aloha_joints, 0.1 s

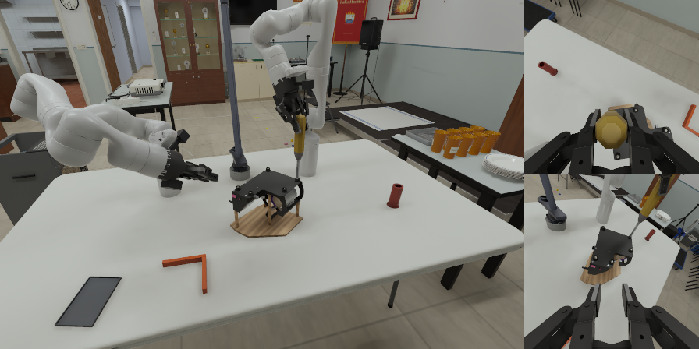R joints -36 61 -74 73 3 85 116, 497 -171 1054, -39 71 -59, 70 64 32, 30. L joints 32 4 -25 98 33 79 87, 385 140 1136, 43 26 -86, 50 -87 -1, 32. Camera 1146 -181 1410, -85 22 -49, 25 97 -1
[0.550, 0.070, -0.430, 1.711, 0.571, 1.371, 1.526, 0.37, -0.633, 1.060, -1.284, 1.266, 0.048, 1.492, 2.025, 0.35]

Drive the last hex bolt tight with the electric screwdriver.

[0.548, 0.071, -0.429, 1.725, 0.570, 1.355, 1.521, 0.26, -0.633, 1.060, -1.284, 1.266, 0.048, 1.492, 2.025, 0.35]
